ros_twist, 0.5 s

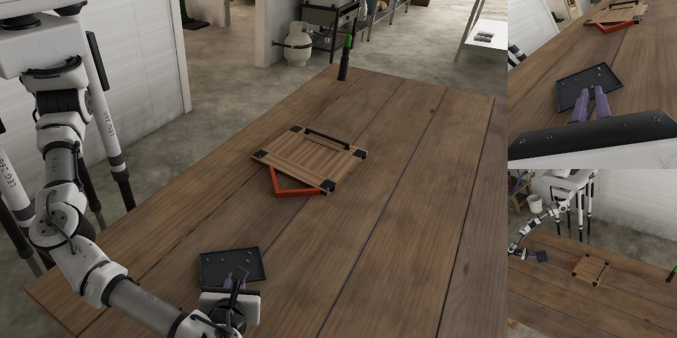R 773 -27 38, -45 77 -44, 86 50 0, 12. Base. Camera 1054 -375 672, -45 66 -60, 83 56 0

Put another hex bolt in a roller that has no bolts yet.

twist: {linear: {x: -0.029, y: 0.042, z: -0.026}, angular: {x: 0.00, y: 0.00, z: 0.03}}
gripper: {position: 0.012}
cmd_vel: {linear: {x: 0.000, y: 0.000}, angular: {z: 0.000}}
